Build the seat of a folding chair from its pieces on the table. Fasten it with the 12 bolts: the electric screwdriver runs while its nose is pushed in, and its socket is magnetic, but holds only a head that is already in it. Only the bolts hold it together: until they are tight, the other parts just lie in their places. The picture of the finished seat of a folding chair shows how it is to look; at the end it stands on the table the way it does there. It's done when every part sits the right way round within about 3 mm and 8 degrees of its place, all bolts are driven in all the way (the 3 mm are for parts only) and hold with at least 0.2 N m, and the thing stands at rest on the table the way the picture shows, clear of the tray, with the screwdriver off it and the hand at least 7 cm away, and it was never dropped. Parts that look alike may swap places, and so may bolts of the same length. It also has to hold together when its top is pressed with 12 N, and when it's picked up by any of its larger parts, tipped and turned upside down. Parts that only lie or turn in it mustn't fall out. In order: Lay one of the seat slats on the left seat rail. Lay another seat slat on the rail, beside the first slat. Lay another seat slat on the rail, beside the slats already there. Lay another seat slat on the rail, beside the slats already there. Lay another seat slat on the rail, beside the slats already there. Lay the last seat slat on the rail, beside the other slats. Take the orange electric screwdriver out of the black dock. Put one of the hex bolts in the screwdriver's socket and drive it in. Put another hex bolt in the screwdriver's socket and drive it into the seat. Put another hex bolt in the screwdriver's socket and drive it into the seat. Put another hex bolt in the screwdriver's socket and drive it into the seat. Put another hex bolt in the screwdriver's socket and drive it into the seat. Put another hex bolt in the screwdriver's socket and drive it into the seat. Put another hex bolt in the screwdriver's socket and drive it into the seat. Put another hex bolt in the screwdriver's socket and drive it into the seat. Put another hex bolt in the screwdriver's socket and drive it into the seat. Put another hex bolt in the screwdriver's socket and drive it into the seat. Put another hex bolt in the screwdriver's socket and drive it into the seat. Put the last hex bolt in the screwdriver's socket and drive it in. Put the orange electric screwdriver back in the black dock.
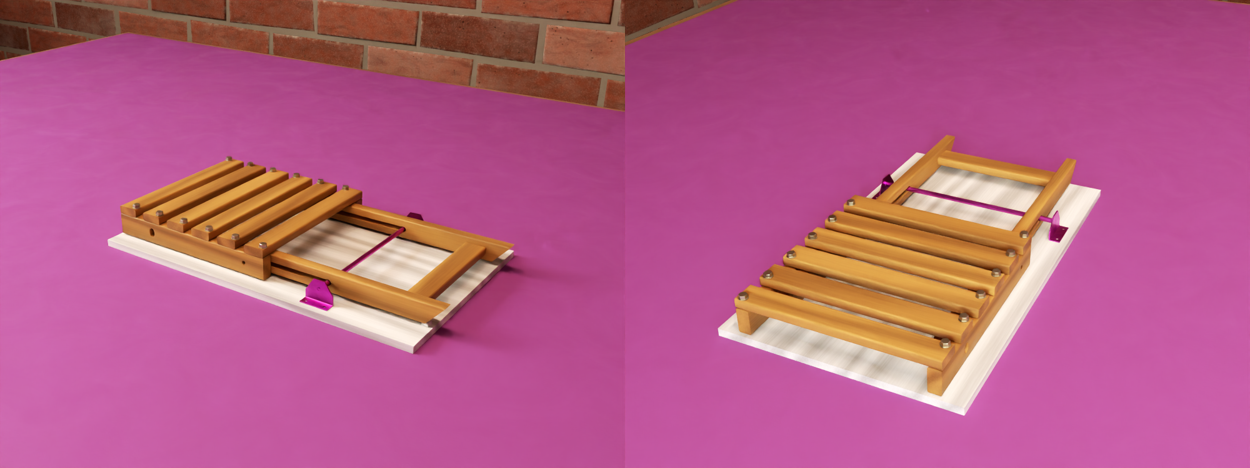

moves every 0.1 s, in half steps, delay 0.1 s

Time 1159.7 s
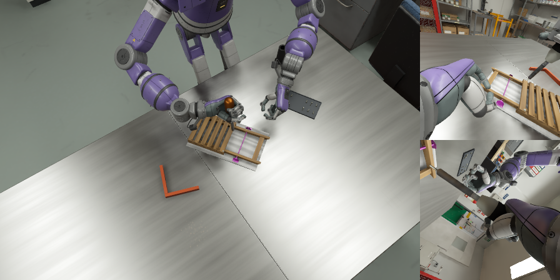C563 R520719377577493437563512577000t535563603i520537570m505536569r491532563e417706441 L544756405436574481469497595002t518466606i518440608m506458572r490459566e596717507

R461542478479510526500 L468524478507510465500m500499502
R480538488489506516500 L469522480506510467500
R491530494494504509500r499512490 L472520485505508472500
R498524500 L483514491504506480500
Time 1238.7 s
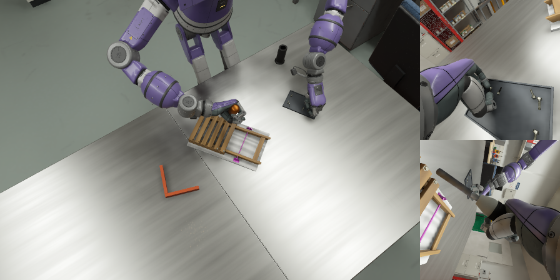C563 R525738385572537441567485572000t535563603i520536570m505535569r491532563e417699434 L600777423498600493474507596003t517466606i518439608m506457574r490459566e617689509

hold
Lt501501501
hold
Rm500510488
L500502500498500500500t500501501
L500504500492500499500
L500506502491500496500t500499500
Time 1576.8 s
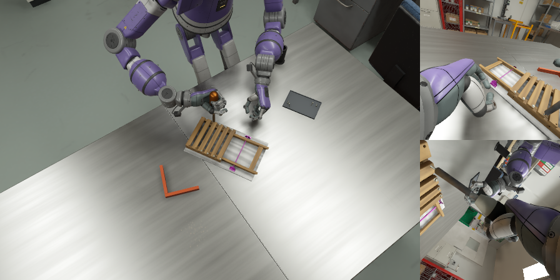C563 R508732394574502433567505574000t536563603i520536570m506535569r491532563e408707459 L532762409441571462445499584003t517466607i518440608m507457574r490460566e565736521

hold
R500502500t498504498
hold
R500502500m499510487
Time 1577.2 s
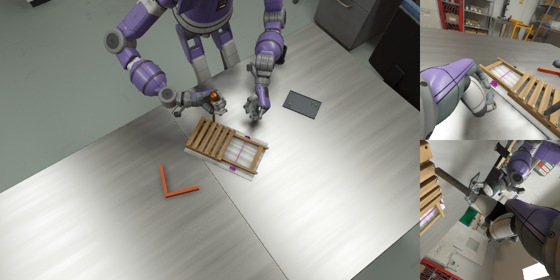C563 R508733394574503433567505574000t535563603i520536570m506535569r491532563e408707459 L532762409441571462445499584003t517466607i518440608m507457574r490460566e565736521

Rt499502499i501509486
hold
hold
Rt499503498
hold
Rt498504498
Rt498504498
hold
Rt498505497
Rm500510487
hold
hold
Rt498505497
Rt498506496
hold
hold
Rm501510487
hold
Rt498506496r498512489
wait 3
Rt498507496r499512490
Ri502509486m500510487
hold
hold
Rt498505497
Rt499502499
Rt500501499m499510487
hold
Rt499502499
hold
Rt498503499
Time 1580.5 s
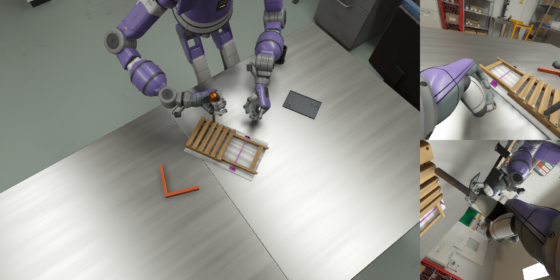C563 R508733394574503433567505574000t535564603i520536570m505535569r491532563e408707459 L532762409441571462445499584003t517466607i518440608m507457574r490460566e565736521

hold
Rt498504498
hold
Rt498505497m500510487
hold
Rt498505497i501509485
Rt499503498
hold
Rr499512490
R500502500
R500506500500500498500
R500510500498500498500t499504498
R500512500m501510487
hold
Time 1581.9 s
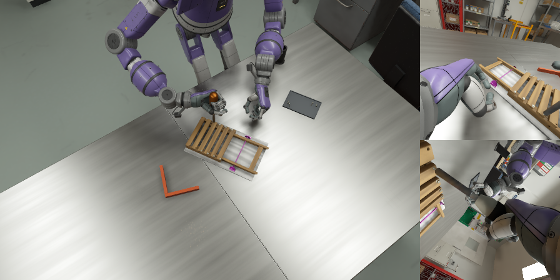C563 R508733395574502433567505574000t535564603i520536570m505535569r491532563e408708460 L532762409441571462445499584003t517466607i518440608m507457574r490460566e565736521

R500506498t498505497
hold
R500506500t498506497
R500508500
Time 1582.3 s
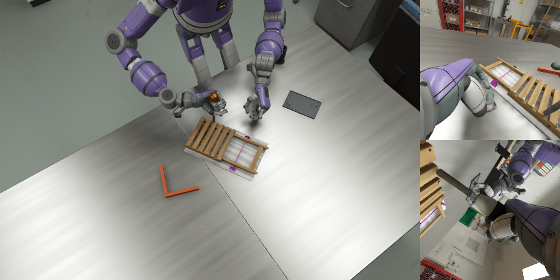C563 R508734394574503433567505574000t535564603i520536570m506535569r491532563e408708459 L532762409441571462445499584003t517466607i518440608m507457574r490460566e565736521

Rt498506496
hold
Rm500510487
Rt498506496
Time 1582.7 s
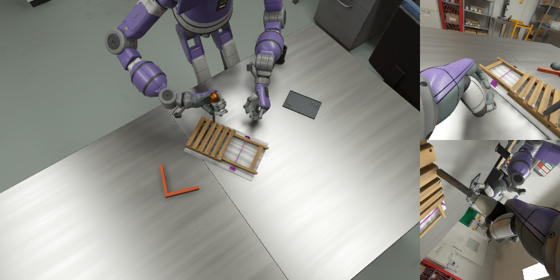C563 R508734394574503433567505574000t535564602i520537570m506535569r491532563e408708459 L532762409441571462445499584003t517466607i518440608m507457574r490460566e565736521

hold
R500508500
Rt498507496
hold
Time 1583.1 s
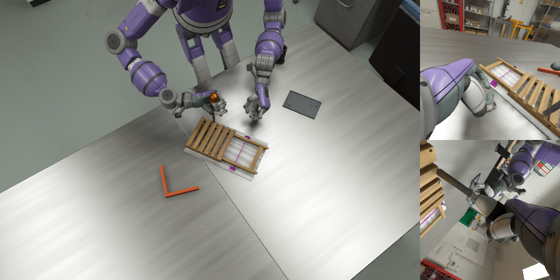C563 R508734394574503433567505574000t535565602i520537570m506535569r491532563e408708459 L532762409441571462445499584003t517466607i518440608m507457574r490460566e565736521

hold
hold
R500508500
Rt498507495
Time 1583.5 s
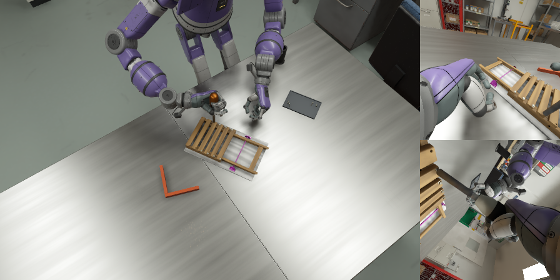C563 R508734394574503433567505574000t535565602i520537570m506535569r491532563e409708459 L532762409441571462445499584003t517466607i518440608m507457574r490460566e565736521

hold
Rr500512490
Ri502509486m499510487
R500508500t498507495
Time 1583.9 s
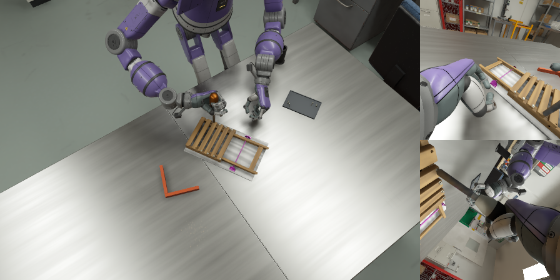C563 R508734394574503433567505574000t535565602i520537570m505535569r491532563e409708459 L532762409441571462445499584003t517466607i518440608m507457574r490460566e565736521

Rr499512490
hold
hold
Rt498507496
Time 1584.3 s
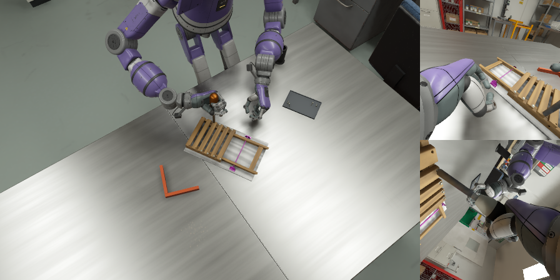C563 R508734394574503433567505574000t535565601i520537570m505535569r491532563e409708459 L532762409441571462445499584003t517466607i518440608m507457574r490460566e565736521

R500508500m500509487
hold
hold
Rt498508495
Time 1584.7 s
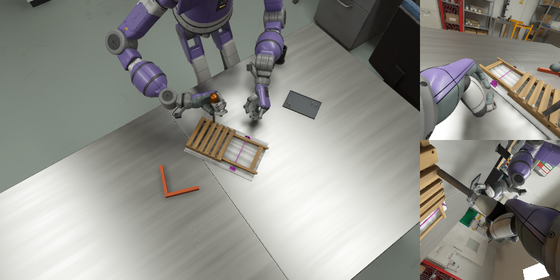C563 R508734394574503433567505574000t535565602i520537570m505535569r491532563e409708459 L532762409441571462445499584003t517466607i518440608m507457574r490460566e565736521

Rm501510487
R500508500
hold
hold
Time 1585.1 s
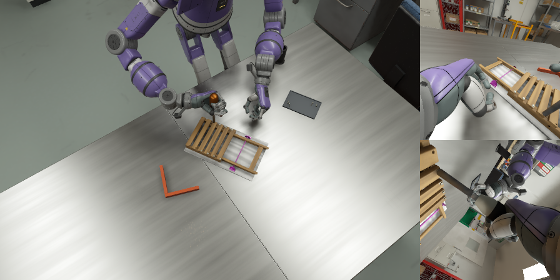C563 R508735394574503433567505574000t535565602i520537570m506535569r491532564e409708459 L532762409441571462445499584003t517466607i518440608m507457574r490460566e565736521

hold
hold
R500508500
hold
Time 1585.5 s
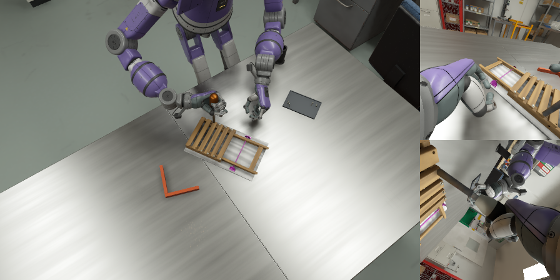C563 R508735394574503433567505574000t535565602i520537570m506535569r491532564e409708459 L532762409441571462445499584003t517466607i518440608m507457574r490460566e565736521

Ri502508485m500509487r498512490
hold
R500508502
hold
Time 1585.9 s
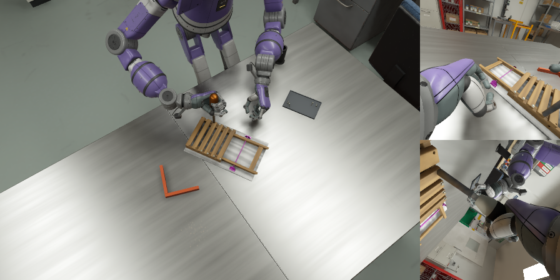C563 R508735394574503433567505574000t535565602i520537570m506535569r491532563e409708459 L532762409441571462445499584003t517466607i518440608m507457574r490460566e565736521

hold
R500508500t497508494
hold
hold
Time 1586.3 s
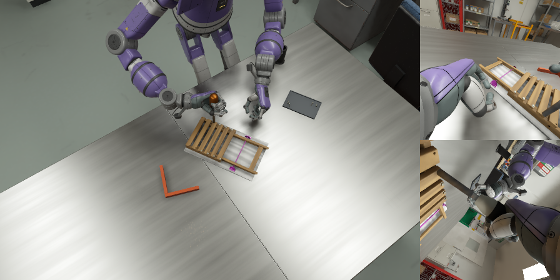C563 R508735394575503433566505575000t534565601i520537570m506536570r490532564e409708459 L532762409441571462445499584003t517466607i518440608m507457574r490460566e565736521

Rt498504497m500509487r499511489
Rt499503499
Rt499503499
hold
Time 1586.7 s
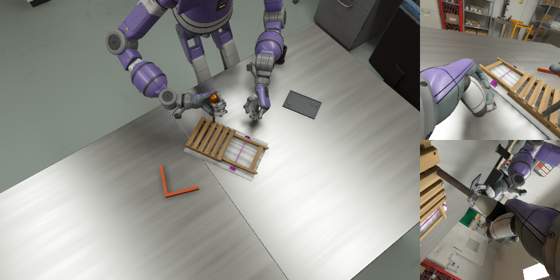C563 R508735394574503433567505575000t535564602i520537570m505535569r491532563e409708459 L532762409441571462445499584003t517466607i518440608m507457574r490460566e565736521

Re505508505
Rr500512489
Rt498505497
Ri501509485
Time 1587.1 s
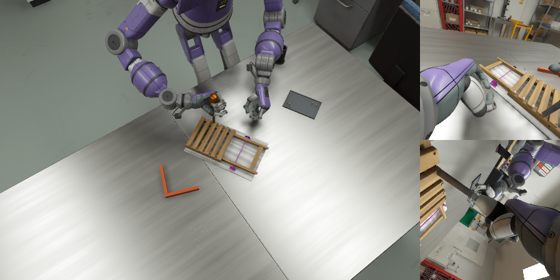C563 R508735394574503433567505574000t535565601i520537570m506535569r491532563e409708459 L532762409441571462445499584003t517466607i518440608m507457574r490460566e565736521

hold
Rt498506496
hold
hold
hold
Rt498506496
Rm499509487r499512490
hold
hold
Rt498507496
Rm500509486
hold
hold
hold
hold
Rm501510487
Rt498507495i502508485
hold
Rr498512489
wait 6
Rr499512490
Rt498507495
Rm500510487
hold
hold
Rt498507496
Rr500512490
hold
Rt498508496
hold
Rt498508495
hold
